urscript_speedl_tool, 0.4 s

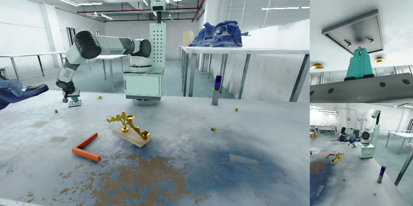R -577 374 1025, -13 78 62, -98 0 -20, 2. Camera 401, 0 36 93, 100 0 0

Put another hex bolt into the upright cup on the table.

speedl(in_tool([0.038, -0.008, -0.103, -0.07, 0.19, -0.11]), a=5)
rq_move(245)
